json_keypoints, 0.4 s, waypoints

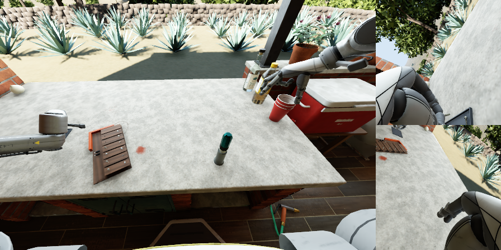R 539 -378 281, 0 0 -100, 64 77 0, 104, tips 9 -10 133, 26 112 135, 7 112 136, -11 43 71. L 615 641 79, 8 58 -81, -86 -37 -35, 0, tips 19 -45 122, 19 -57 124, 7 -47 75, -11 -45 67. Base. Camera 135 -3 555, 69 -3 -72, -4 -100 0
{"right": {"points": [539.3, -377.9, 401.4, 499.0, -425.4, 281.6, 578.6, -330.7, 281.2], "thumb": [8.8, -9.8, 133.1], "index": [25.8, 112.3, 134.9], "middle": [7.1, 112.2, 135.7], "ring": [-11.1, 43.4, 71.1]}, "left": {"points": [605.3, 572.1, 176.1, 606.7, 637.8, 75.2, 624.0, 645.1, 82.2], "thumb": [18.8, -45.2, 122.0], "index": [19.4, -57.2, 124.0], "middle": [7.3, -46.9, 75.2], "ring": [-10.9, -44.6, 67.4]}, "base": [0.0, 0.0, 0.000]}

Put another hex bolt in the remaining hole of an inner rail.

{"right": {"points": [539.3, -377.9, 400.9, 499.3, -425.2, 281.1, 578.6, -330.8, 280.8], "thumb": [9.2, -9.8, 133.7], "index": [26.0, 112.4, 134.6], "middle": [7.1, 112.4, 135.6], "ring": [-11.1, 43.1, 70.3]}, "left": {"points": [586.9, 520.0, 170.7, 597.8, 595.9, 77.9, 617.2, 597.8, 83.9], "thumb": [17.8, -46.3, 122.2], "index": [19.5, -55.5, 122.7], "middle": [7.1, -47.3, 74.6], "ring": [-10.9, -44.5, 66.6]}}
